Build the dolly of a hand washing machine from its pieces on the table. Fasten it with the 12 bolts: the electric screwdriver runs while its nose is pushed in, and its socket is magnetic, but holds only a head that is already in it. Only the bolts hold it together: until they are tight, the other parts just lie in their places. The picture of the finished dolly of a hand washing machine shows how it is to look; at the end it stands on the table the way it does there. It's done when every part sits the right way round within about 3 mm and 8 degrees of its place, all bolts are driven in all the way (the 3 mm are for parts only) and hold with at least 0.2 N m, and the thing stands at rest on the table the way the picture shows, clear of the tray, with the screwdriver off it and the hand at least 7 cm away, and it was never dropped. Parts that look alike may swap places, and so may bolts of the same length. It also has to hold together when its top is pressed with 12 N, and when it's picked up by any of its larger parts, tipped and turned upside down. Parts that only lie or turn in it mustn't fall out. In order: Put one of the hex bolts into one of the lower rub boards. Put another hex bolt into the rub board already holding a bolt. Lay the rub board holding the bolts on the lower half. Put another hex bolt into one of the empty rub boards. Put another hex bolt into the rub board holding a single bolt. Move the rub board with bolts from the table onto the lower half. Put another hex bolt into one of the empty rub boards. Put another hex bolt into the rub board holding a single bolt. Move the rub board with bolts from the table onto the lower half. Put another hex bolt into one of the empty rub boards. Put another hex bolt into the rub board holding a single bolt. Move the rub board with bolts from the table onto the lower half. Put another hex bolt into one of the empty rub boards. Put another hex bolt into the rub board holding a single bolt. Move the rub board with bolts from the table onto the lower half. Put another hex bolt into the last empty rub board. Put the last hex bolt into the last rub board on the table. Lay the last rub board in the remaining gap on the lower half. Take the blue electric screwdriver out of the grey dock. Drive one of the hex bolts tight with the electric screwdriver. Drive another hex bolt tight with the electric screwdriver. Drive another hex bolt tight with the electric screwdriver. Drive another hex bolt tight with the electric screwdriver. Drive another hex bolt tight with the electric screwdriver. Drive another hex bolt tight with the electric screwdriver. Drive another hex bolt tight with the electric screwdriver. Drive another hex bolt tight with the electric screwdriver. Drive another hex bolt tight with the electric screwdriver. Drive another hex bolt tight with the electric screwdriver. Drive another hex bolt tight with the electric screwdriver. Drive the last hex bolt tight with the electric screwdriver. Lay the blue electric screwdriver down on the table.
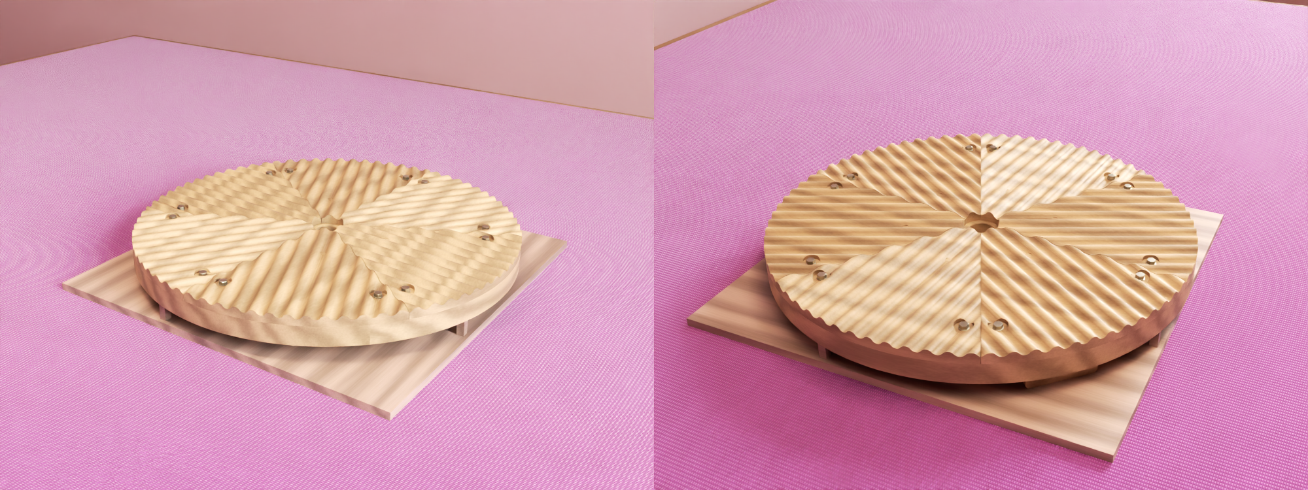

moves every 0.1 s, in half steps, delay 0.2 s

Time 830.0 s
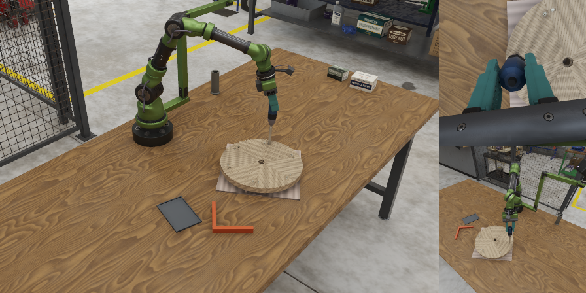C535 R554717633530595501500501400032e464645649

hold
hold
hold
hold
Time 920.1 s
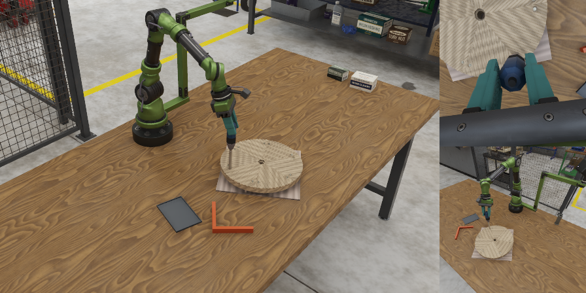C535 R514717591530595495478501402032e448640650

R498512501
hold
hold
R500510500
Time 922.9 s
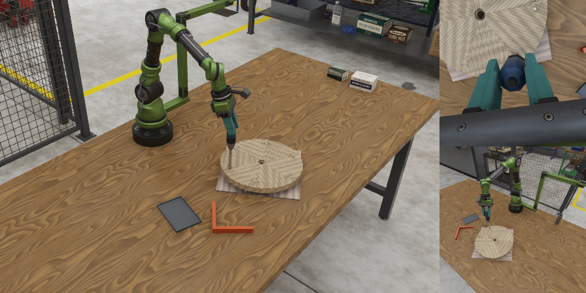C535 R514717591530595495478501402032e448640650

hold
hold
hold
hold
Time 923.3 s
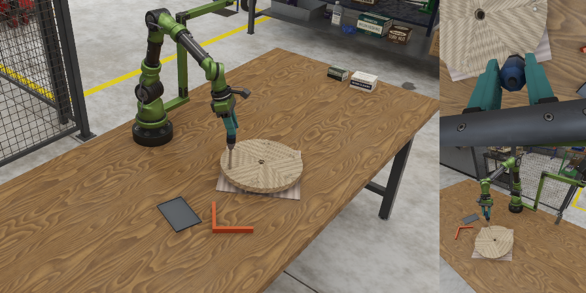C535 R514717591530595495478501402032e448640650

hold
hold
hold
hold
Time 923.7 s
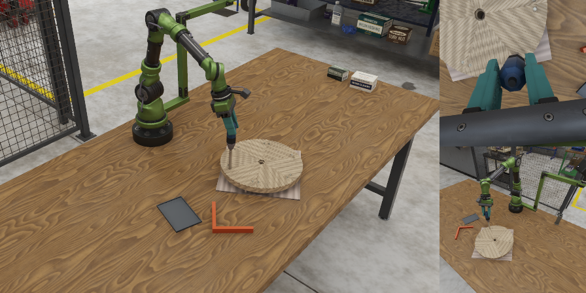C535 R514717591530595495478501402032e448640650

R498506501
R500492500
R502478499
R511470490498502501500
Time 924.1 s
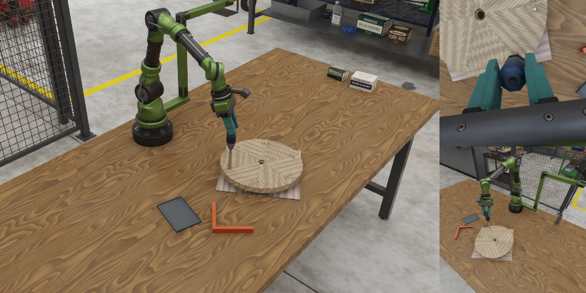C535 R514716591530595495478501402032e447640650

R525468477499506498500
R546484461499510498500
R562496447500512500500
R563500445500510500500
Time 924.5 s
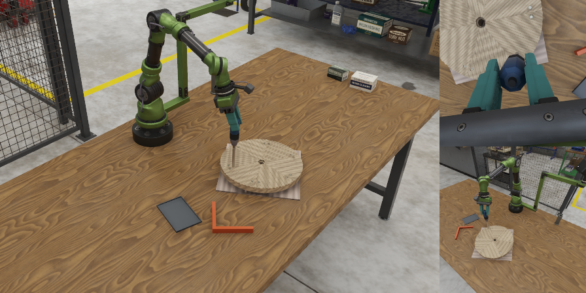C535 R520711586530595493474501403032e452641647

R556500450499510498500
R542500463499508498500
R528500476500506500500
R514498487
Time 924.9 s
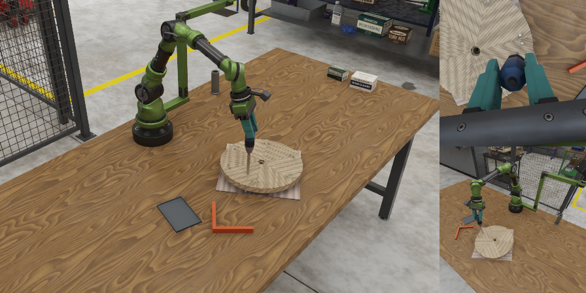C535 R532712576529595491467501405032e464647639

R505498496
hold
hold
hold
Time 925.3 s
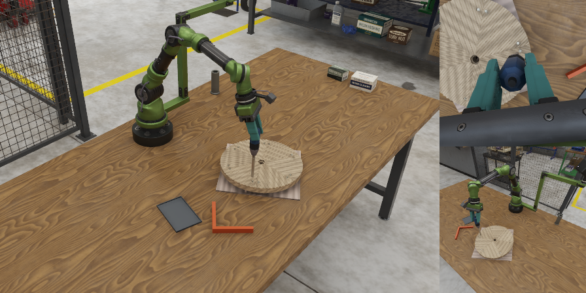C535 R533712574529595491466501406032e466649638

hold
hold
hold
hold
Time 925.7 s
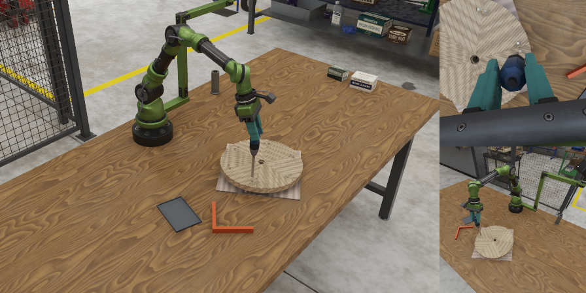C535 R533712574529595491466501406032e466649638

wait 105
R500500496
R501506488
R501508484
hold
hold
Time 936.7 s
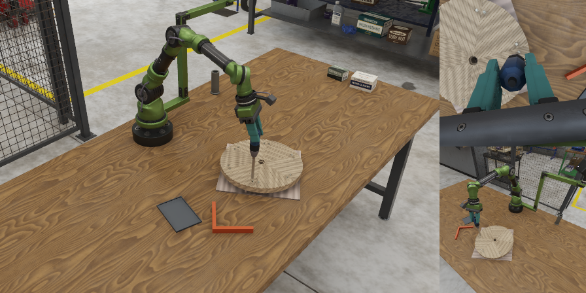C535 R534713572529595491466501406032e467650636

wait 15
R500500500
R500502500
R500506500
R500506500
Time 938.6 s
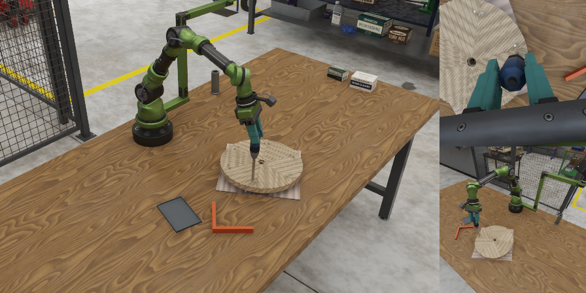C535 R534713572529595491466501406032e467650636

R500504500
R500504500
R500504500
R500506500
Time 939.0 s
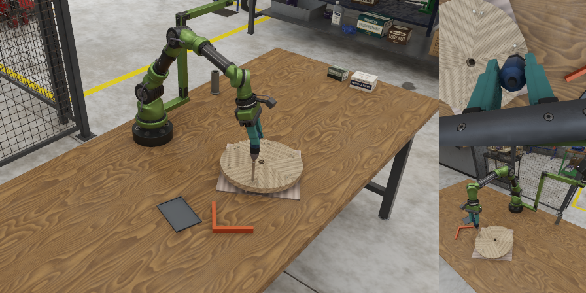C535 R534715572529595491466501406032e467650636

R500506500
R500510500
hold
R498508501
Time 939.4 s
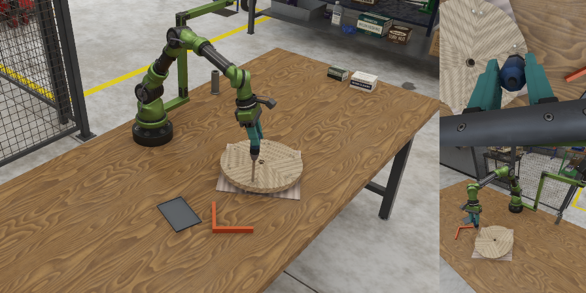C535 R534715572529595491466501406032e467650636

hold
R500508500
hold
hold
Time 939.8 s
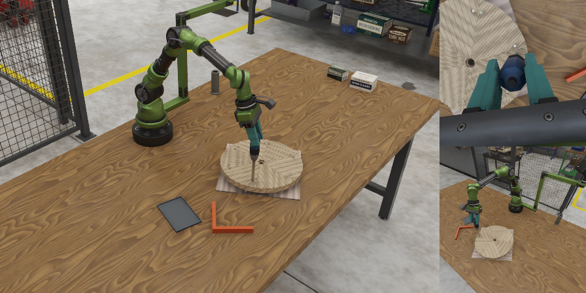C535 R534716572529595491466501406032e467650636

hold
hold
hold
hold
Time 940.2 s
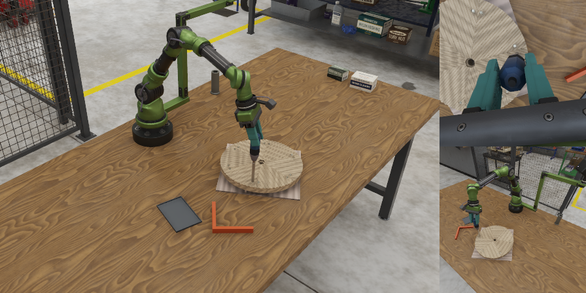C535 R534716572529595491466501406032e467650636

hold
hold
hold
hold
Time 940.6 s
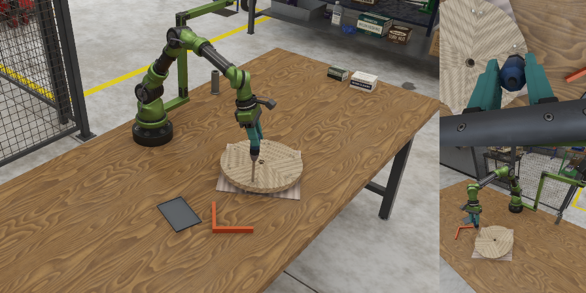C535 R534716572529595491466501406032e467650636

hold
hold
hold
hold
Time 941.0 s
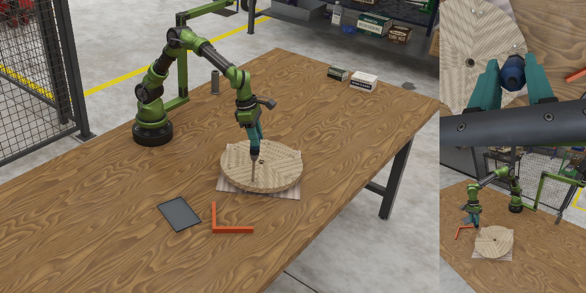C535 R534716572529595491466501406032e467650636

hold
hold
hold
hold
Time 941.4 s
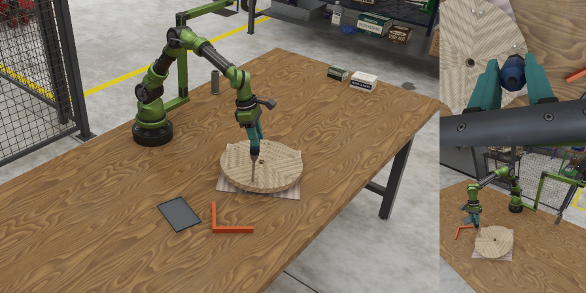C535 R534716572529595491466501406032e467650636

R500508500
R500512500
hold
hold
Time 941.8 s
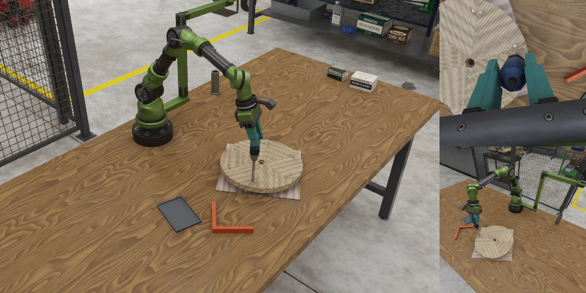C535 R534716572529595491466501406032e467650636

R500512500
hold
hold
hold
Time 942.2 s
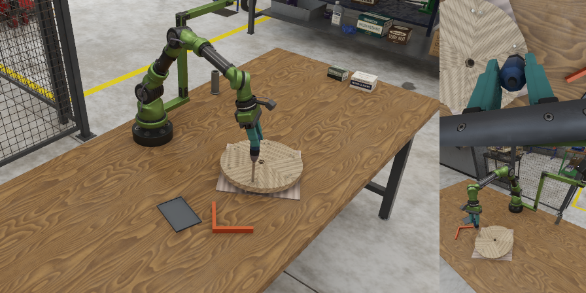C535 R534716572529595491466501406032e467650636

R500512500
hold
hold
hold
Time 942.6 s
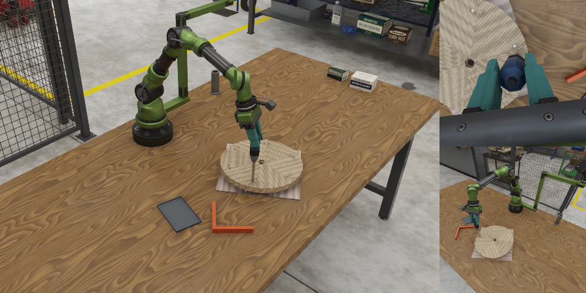C535 R534717572529595491466501406032e467650636

R500512500
hold
hold
R500512500
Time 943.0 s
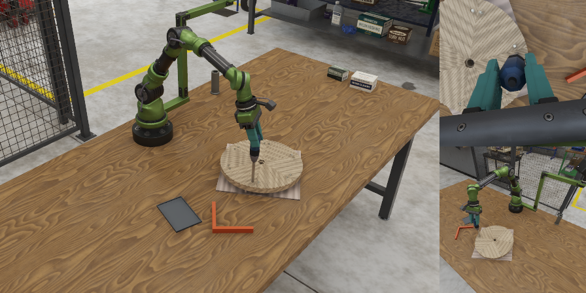C535 R534717572529595491466501406032e467650636

hold
R500512500
hold
R500512500
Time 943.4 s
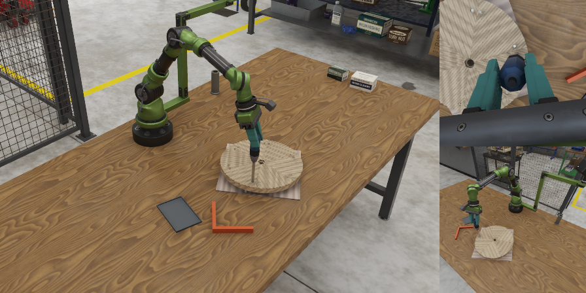C535 R534717572529595491466501406032e467650636

hold
R500514500
hold
hold
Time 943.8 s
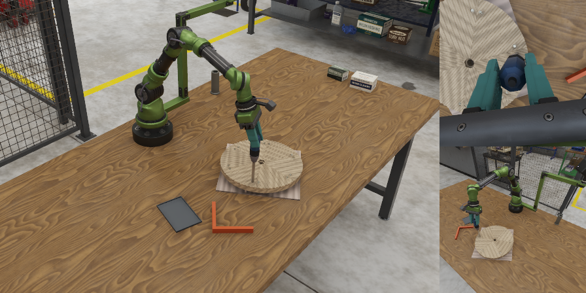C535 R534717572529595491466501406032e467650636

R500512500
hold
hold
hold
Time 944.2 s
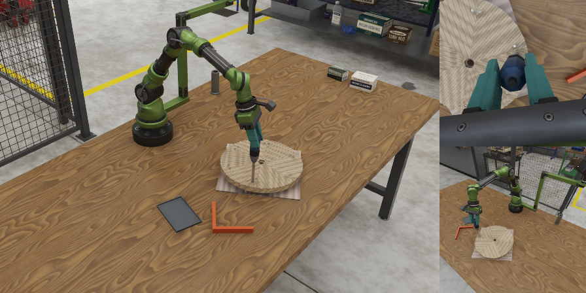C535 R534717572529595491466501406032e467650636

R500512500
hold
hold
hold
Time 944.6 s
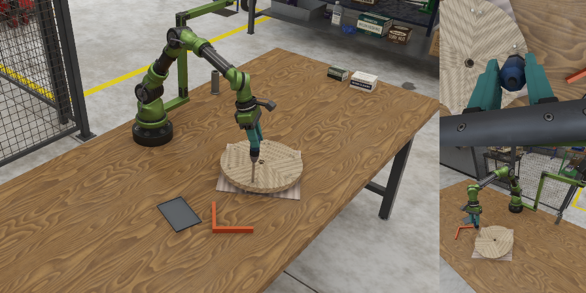C535 R534717572529595491466501406032e467650636

hold
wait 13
Re521506517
hold
R501514502
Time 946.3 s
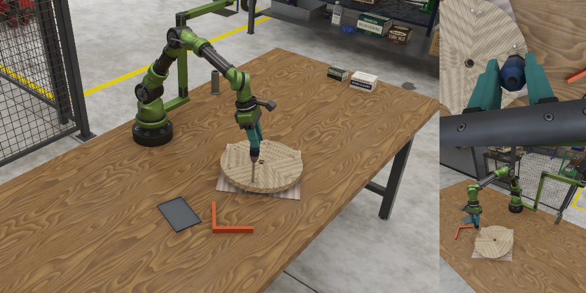C535 R534717572529595491466501406032e469651637

hold
hold
hold
hold
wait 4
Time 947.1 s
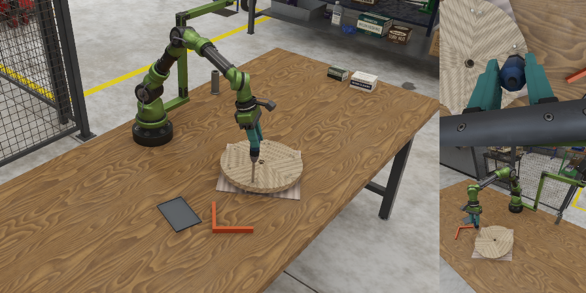C535 R534717572529595491466501406032e470651638

hold
hold
hold
hold
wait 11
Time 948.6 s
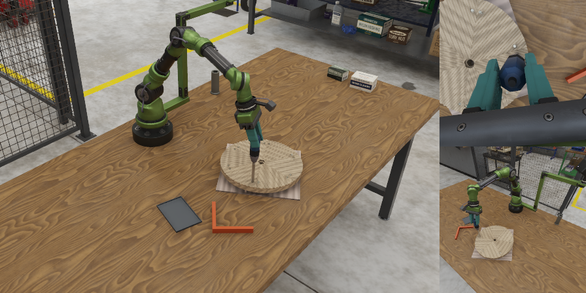C535 R534717572529595491466501406032e470651638

R500512500
R500504500
R500490500
R506482499
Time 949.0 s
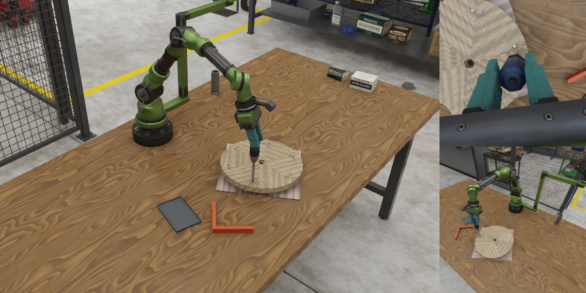C535 R534717572529595491466501406032e470651638

R514480498
R522480496
R523494494
R520500495
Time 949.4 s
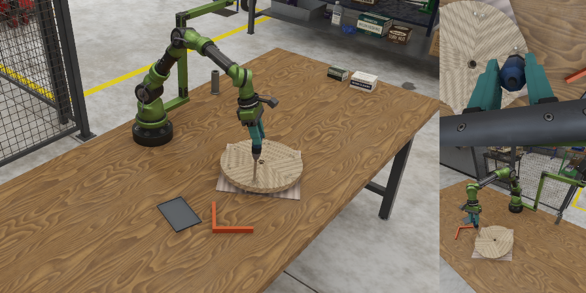C535 R536714572529595491466501406032e471652637

hold
hold
hold
hold
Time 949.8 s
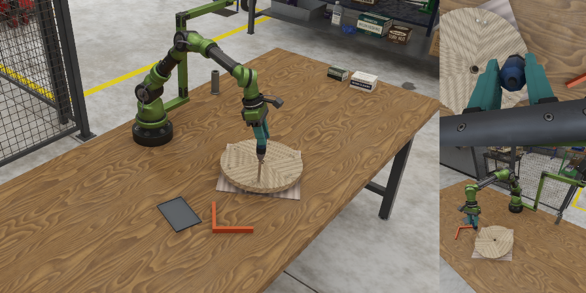C535 R539714571529595491466501406032e473654636

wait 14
R499498498
R499500498
R500504500
R500506500
R500506500
R500506500
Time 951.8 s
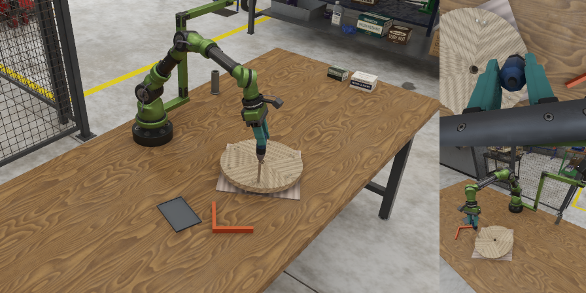C535 R539715571529595491466501406032e473654636

R500504500
R500508500
R499510498
hold
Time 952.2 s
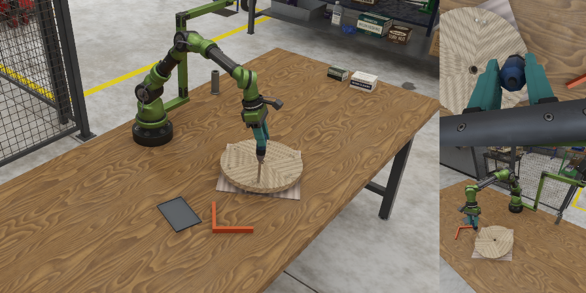C535 R539715571529595491466501406032e473654636

R500508500
hold
hold
hold
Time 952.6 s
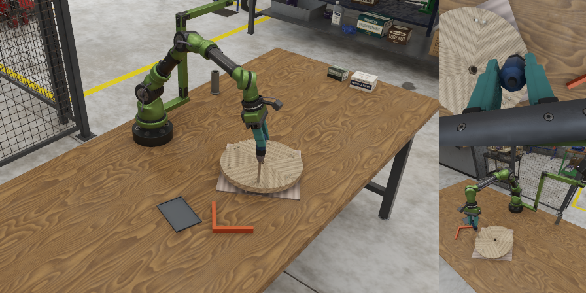C535 R539716571529595491466501406032e473654636

hold
hold
hold
hold
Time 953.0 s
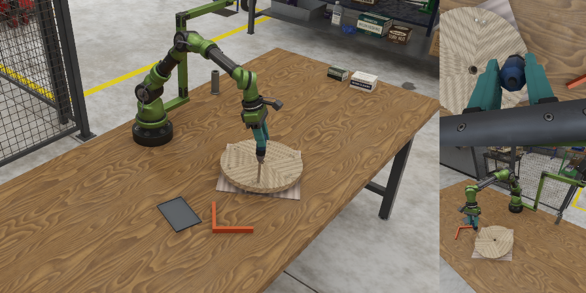C535 R539716571529595491466501406032e473654636

hold
hold
hold
hold
hold
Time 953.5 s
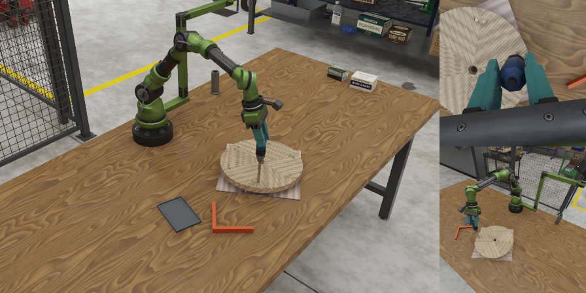C535 R539716571529595491466501406032e473654636

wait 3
R500508500
R500510500
hold
R500510500
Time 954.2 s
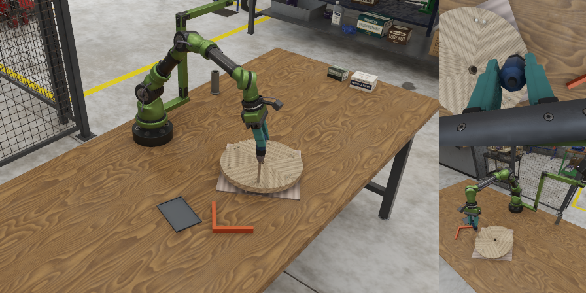C535 R539716571529595491466501406032e473654636

R500512500
hold
hold
R500512500
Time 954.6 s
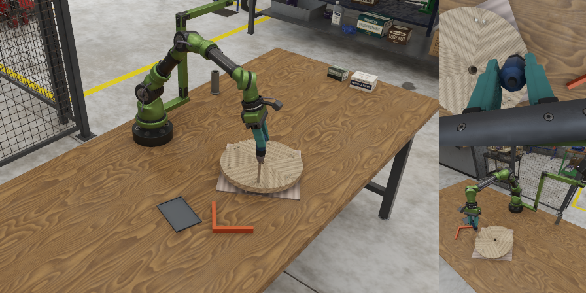C535 R539716571529595491466501406032e473654636

hold
hold
hold
R500512500
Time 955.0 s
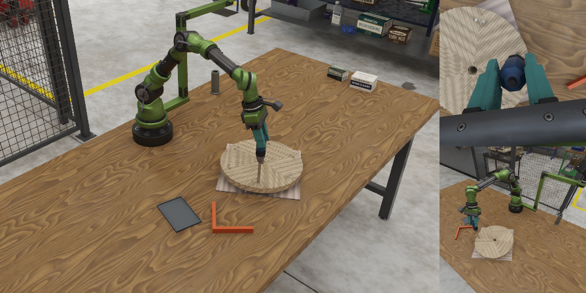C535 R539716571529595491466501406032e473654636

hold
R500512500
R500512500
hold
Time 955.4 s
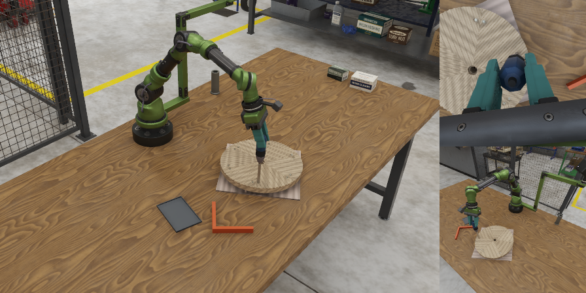C535 R539716571529595491466501406032e473654636

R500512500
hold
R500514500
hold
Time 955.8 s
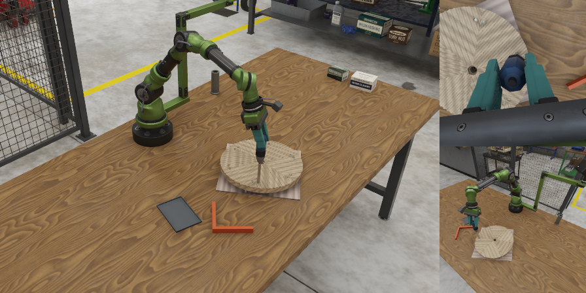C535 R539717571529595491466501406032e473654636

hold
hold
hold
hold
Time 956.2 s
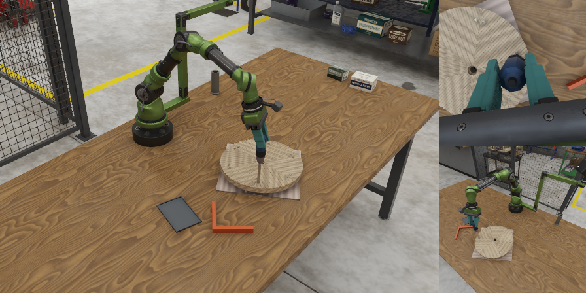C535 R539717571529595491466501406032e473654636

hold
R500514500
hold
hold
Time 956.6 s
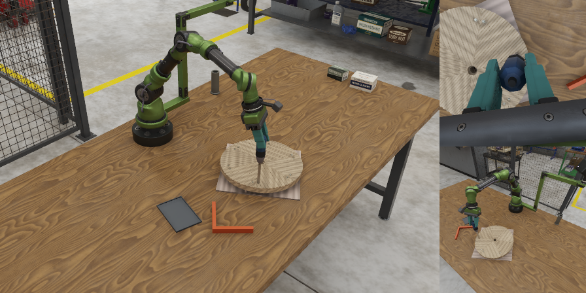C535 R539717571529595491466501406032e473654636

hold
hold
hold
R500514500
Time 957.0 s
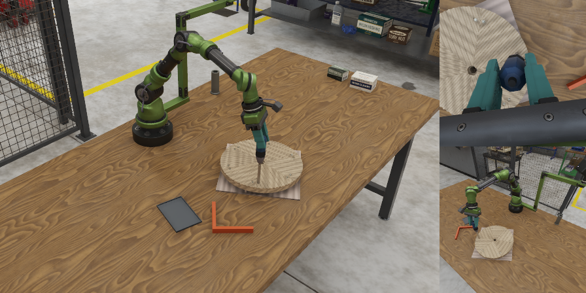C535 R539717571529595491466501406032e473654636

hold
hold
R499516498
hold
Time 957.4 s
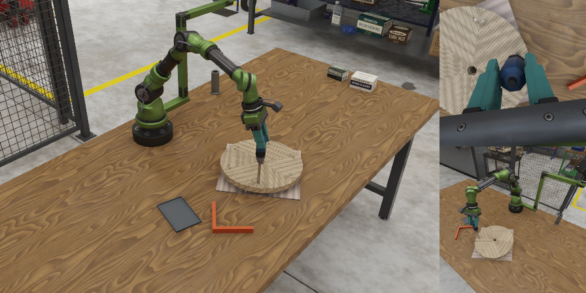C535 R539717571529595491467501406032e473654636

R500514500
hold
hold
hold
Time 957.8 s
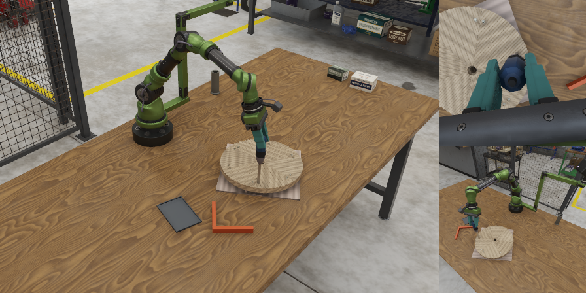C535 R539717571529595491466501406032e473654636

R499512498
hold
hold
R500512500
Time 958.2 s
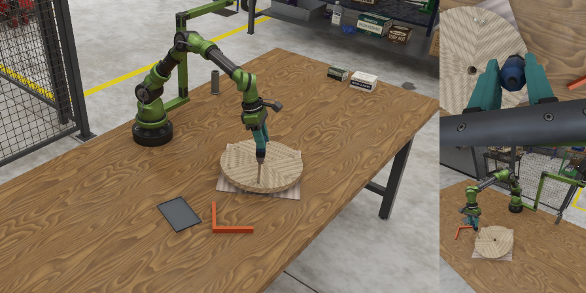C535 R539717571529595491466501406032e473654636

hold
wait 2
Re514506511
hold
hold
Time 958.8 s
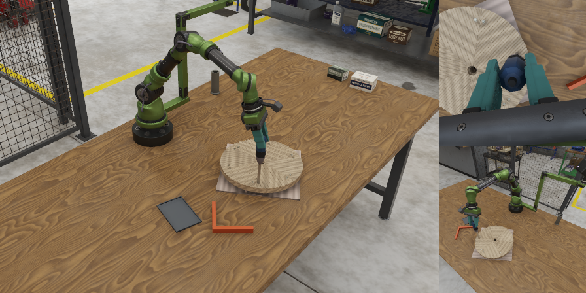C535 R539717571529595491466502406032e474654637

hold
hold
hold
hold
